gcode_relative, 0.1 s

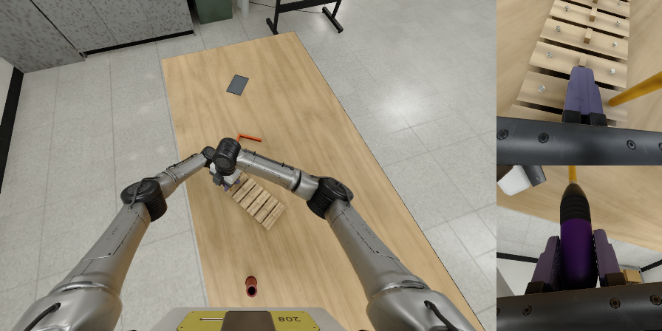R 398 92 972, -25 17 -95, -56 -83 0, 32. L 450 54 822, -52 -74 -43, -81 58 0, 0. Base. Head 0 69. Camera 217 0 1614, 37 0 -93, 0 -100 0

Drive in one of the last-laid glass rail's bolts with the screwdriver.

T1 G91 G1 X1.7 Y-1.2 Z0.2 A0.5 B0.8 C-0.2 S0.4
